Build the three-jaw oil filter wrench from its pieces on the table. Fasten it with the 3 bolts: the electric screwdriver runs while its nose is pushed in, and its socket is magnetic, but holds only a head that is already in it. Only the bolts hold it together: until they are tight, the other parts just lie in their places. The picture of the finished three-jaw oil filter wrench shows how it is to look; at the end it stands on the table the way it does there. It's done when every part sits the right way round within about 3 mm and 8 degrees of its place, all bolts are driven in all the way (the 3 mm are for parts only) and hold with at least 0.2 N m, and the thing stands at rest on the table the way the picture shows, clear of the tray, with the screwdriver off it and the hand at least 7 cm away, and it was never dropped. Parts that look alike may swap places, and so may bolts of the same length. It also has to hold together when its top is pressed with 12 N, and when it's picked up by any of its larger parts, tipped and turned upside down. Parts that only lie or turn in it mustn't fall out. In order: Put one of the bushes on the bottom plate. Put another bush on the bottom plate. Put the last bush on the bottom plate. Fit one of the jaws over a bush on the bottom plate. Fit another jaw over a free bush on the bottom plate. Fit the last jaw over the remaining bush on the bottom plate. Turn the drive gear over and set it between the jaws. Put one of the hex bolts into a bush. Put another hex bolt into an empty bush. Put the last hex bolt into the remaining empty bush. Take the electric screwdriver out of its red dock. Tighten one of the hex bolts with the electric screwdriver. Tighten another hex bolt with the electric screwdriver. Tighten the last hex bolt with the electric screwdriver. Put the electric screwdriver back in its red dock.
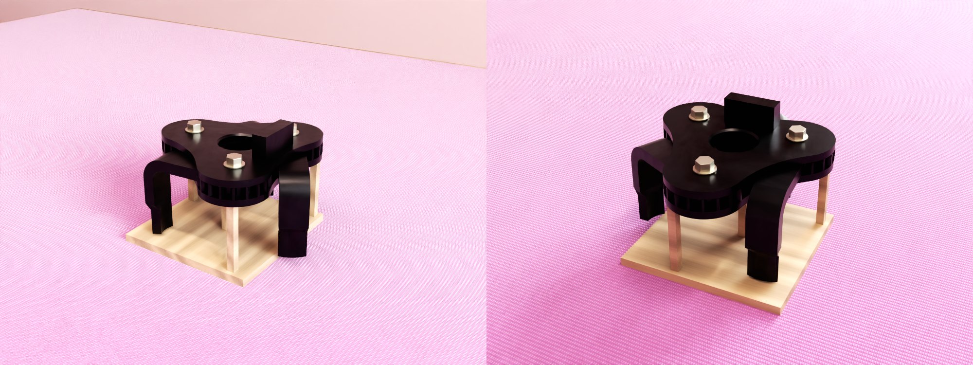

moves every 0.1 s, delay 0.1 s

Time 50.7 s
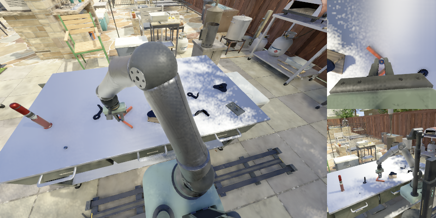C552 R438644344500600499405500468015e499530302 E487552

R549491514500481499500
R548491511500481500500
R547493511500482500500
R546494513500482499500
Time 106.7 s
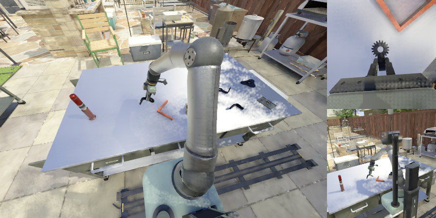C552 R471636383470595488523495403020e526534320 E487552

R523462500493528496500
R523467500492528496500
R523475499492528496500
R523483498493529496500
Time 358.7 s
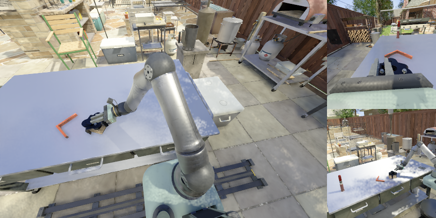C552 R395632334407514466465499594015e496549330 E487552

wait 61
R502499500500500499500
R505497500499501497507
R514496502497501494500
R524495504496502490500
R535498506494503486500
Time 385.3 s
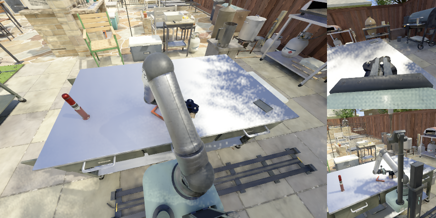C552 R535634369599514494493504400010e495548328 E487552

R500498500500500501500
hold
R499500500
hold
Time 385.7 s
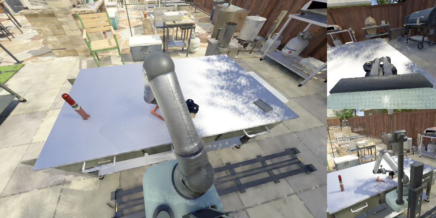C552 R535633369599515494493504400010e495548328 E487552

hold
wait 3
R500501500
R500503500
R500504500
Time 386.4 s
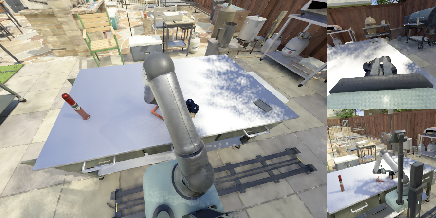C552 R535633369599515494493504400010e495548328 E487552

R500504500
R500504500
R500504500
R500504500
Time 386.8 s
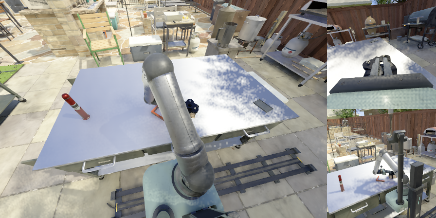C552 R535635369599515494493504400010e494549329 E487552

R500504500
R500503500
R500503500
R500503500
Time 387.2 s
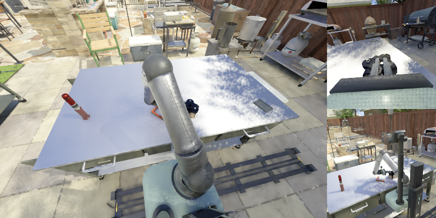C552 R535637369599515494493504400010e494550330 E487552

R500504500
R500504500
R500503500
R500503500
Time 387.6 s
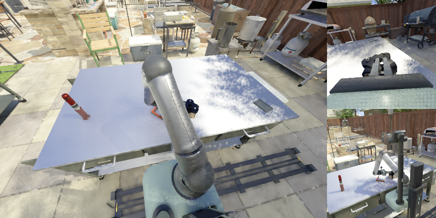C552 R535638369599515494493504400010e493551330 E487552

R500503500
R500504500
R500504500
R500500500
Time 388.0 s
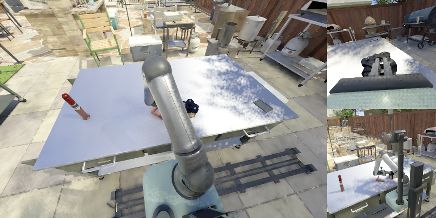C552 R535639369599514494493504400010e493552331 E487552

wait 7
R500501500
hold
R501502501
R500502502
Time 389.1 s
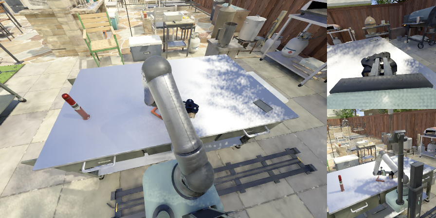C552 R535639369599514494493504400010e493552331 E487552

hold
R499501502
R498501501
R498501500
R498502499
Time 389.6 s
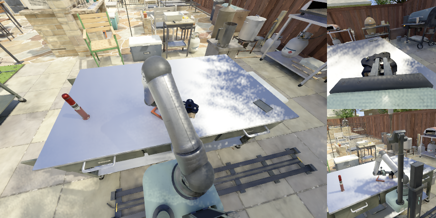C552 R535639369599514494493504400010e493552331 E487552

R499501499
R500501499
R501502500
R500501501
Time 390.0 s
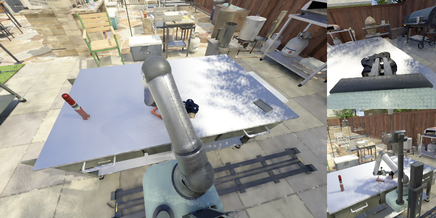C552 R535639369599514494494504400010e493552331 E487552

R499501501
hold
hold
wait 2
Re491501496
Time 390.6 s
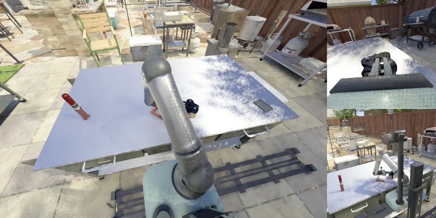C552 R535639369599514494493504400010e493552331 E487552

R499501501500499500514
R499501501500499500505
hold
R500500500
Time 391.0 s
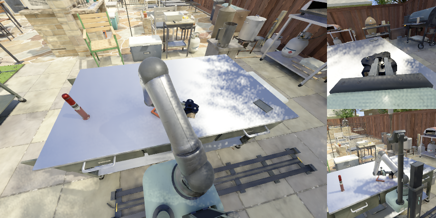C552 R534639369599514494494504400015e490553330 E487552

hold
R500499500
R500498500
R500495500
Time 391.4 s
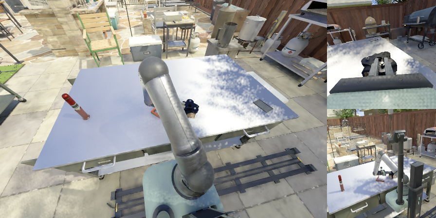C552 R534639369599514495494504400015e491552330 E487552

R500491500
R500489500
R500488500
R500489500
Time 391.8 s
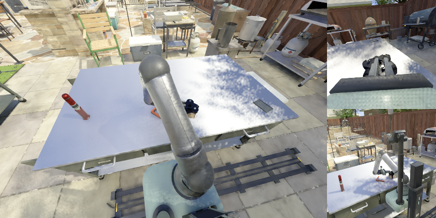C552 R535635369599514495494504400015e492549327 E487552

R501492500
R500496500
hold
R500500500
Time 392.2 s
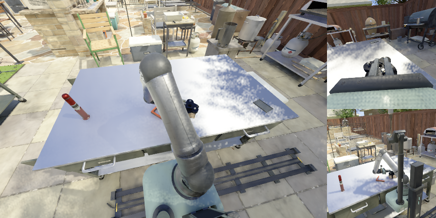C552 R535632369599514495494504400015e492548326 E487552

hold
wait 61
R499498500501500501500
R496494500502501502500
R490490501504501504540
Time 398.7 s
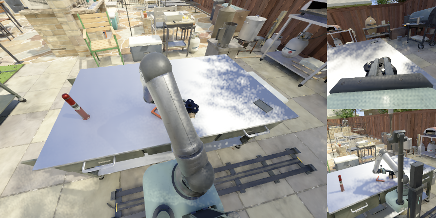C552 R534631369599516494493506400015e493547325 E487552

R480485502508502509540
R469481502512504513530
R459481503516505516500
R453482504518506519500
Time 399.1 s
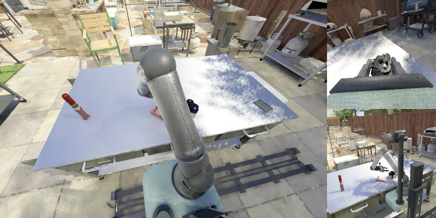C552 R521624370594535494486521403056e495539317 E487552

R452481505518508520500
R452481506517510520500
R453482505516511519500
R452481503515512519500
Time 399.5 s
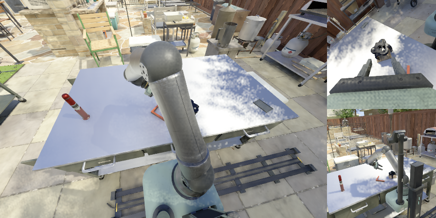C552 R499616372578563494463538415056e498534310 E487552

R451480503514513520500
R451480503513514520500
R451481502512514520500
R450481503511515520500
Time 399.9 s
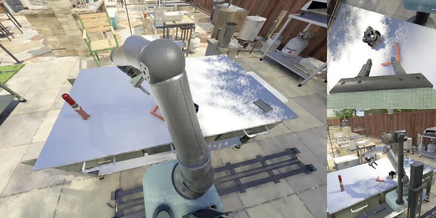C552 R477607373554584495436538434056e498532306 E487552

R451480503510517520500
R452480503509517521500
R452480503507517521500
R453481503505517520500
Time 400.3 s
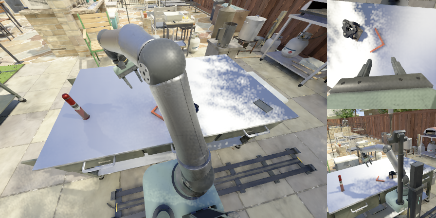C552 R455598374525597497412521458056e498532306 E487552

R455483504504516518500
R463486504503514515500
R475491503501509511500
R487494502501505506500
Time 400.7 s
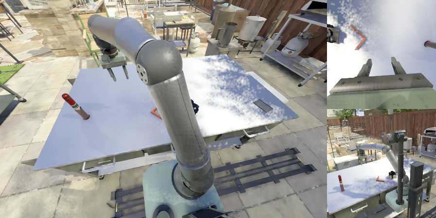C552 R439591375502600498403502477056e497533307 E487552

R495497501
hold
hold
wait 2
B500503500
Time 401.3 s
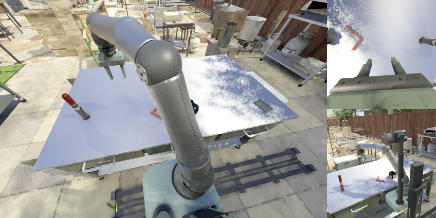C552 R437591375500600499402500479056e496533307 E487552

B500511500
B501522500
B501533500
B501543500
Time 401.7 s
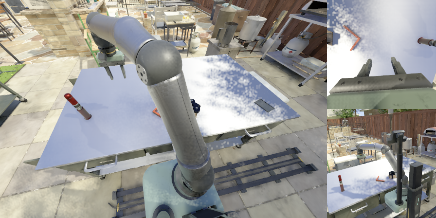C552 R437591375500600499402500479056e494533306 E487552

B502551499
B502558499
B502562500
B502564500
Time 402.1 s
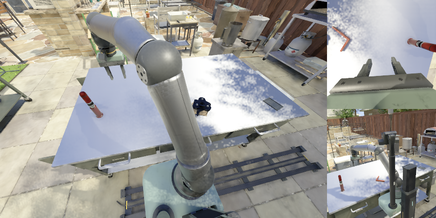C552 R437591375500600499402500479056e493533306 E487552

B502564500
B502562499
B501558499
B501551500
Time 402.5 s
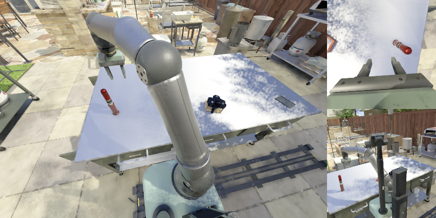C552 R437591375500600499402500479056e494533306 E487552

B502543500
B501534500
B500524500
B501513500
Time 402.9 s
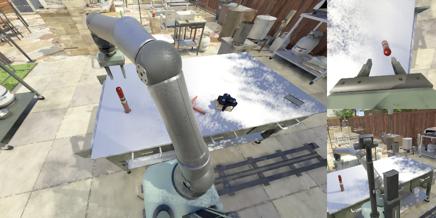C552 R437591375500600499402500479056e496533306 E487552

hold
hold
hold
hold
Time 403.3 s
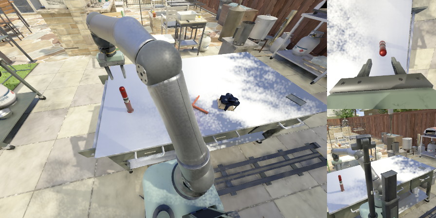C552 R437590375500600499402500479056e496533307 E487552

hold
hold
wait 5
R500503500
R499507500
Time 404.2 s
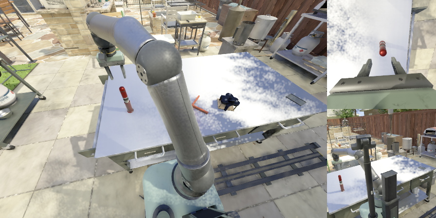C552 R437591375500600499402500479056e496533307 E487552

R498514500
R497521499
R498524499
R499523500
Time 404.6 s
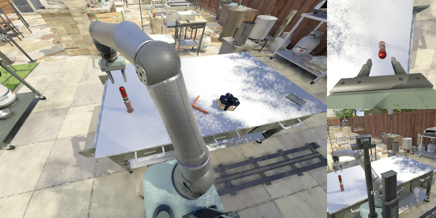C552 R436599375500600499402500479056e496533307 E487552

R499519500
R499513499
R500506499
R500502500
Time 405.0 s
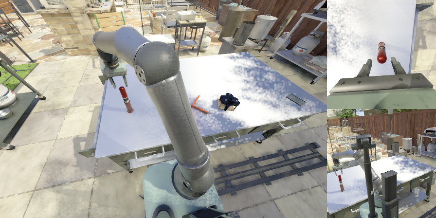C552 R436605375500600499402500479056e495534307 E487552

hold
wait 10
R500503500
R499506500
R498511501
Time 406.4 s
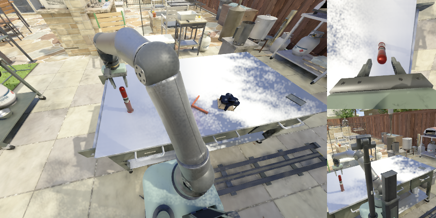C552 R436607375500600499402500479056e495534308 E487552

R498516501
R499521501
R500524500
R500525500
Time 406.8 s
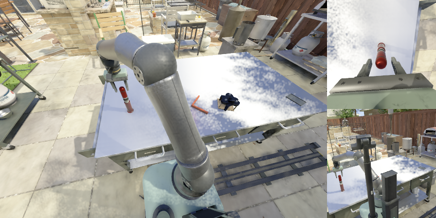C552 R435616375500600499402500479056e494535309 E487552

R500525500
R500522501
R499518501
R500512501
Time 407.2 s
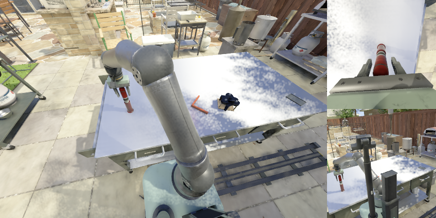C552 R435625375500600499402500479056e492537311 E487552

R500506500
R500502500
R500501500
R500500500500499500460
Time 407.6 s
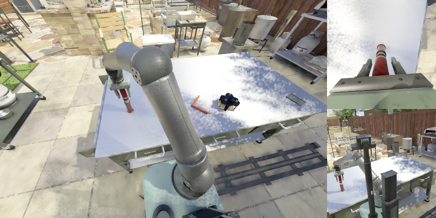C552 R435627375500600499402500479056e492537312 E487552

R500500500500499500460
R500500500500500500460
R499500500500500500490
R499500500500500500490
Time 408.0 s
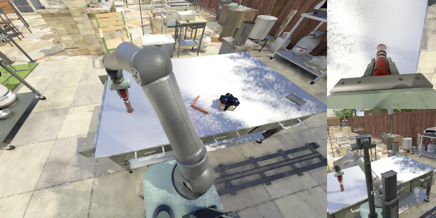C552 R436627375501600499402501479033e492538312 E487552

R499500500500500501490
hold
hold
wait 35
R499496500
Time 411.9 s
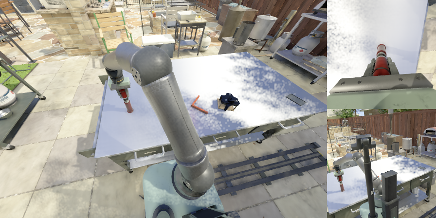C552 R436627375501600499402500479033e492537312 E487552

R499490500
R499480500
R500470500
R501463501
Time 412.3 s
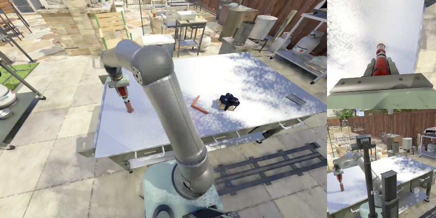C552 R435619375500600499402500478033e493536310 E487552

R503460501
R505463500
R507465499500499500500
R516473500500498500500
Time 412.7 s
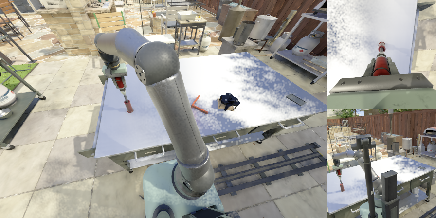C552 R437603375500600499403500478033e496533307 E487552

R528483502500497500500
R540490503500495500500
R549494503500494500500
R553497503500493500500
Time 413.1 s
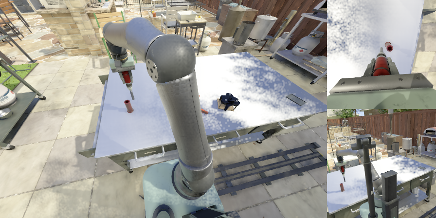C552 R454598377500600500404499471033e506528303 E487552

R552499503499493499500
R552499504499493499500
R553498504500493500500
R554497504500494500500
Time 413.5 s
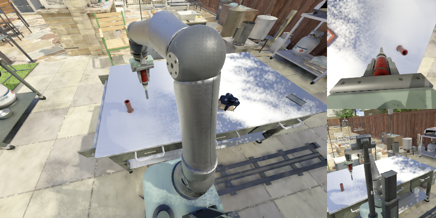C552 R477598378500600499408499461033e515524298 E487552

R553497505500494500500
R552497504500493500500
R552498501500493499500
R551499502500493499500
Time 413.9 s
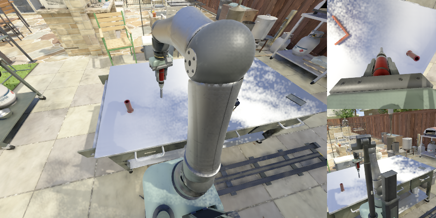C552 R501597380500600499413499451033e522522294 E487552

R551500504500494500500
R551500505500494500500
R550499505500493500500
R550499504500493500500
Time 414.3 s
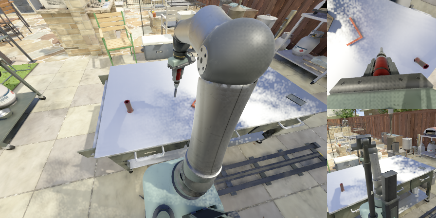C552 R523597382499600499418499442033e526522294 E487552

R551499502500494499500
R551500502500494499500
R550501503500493500500
R551500504500493500500
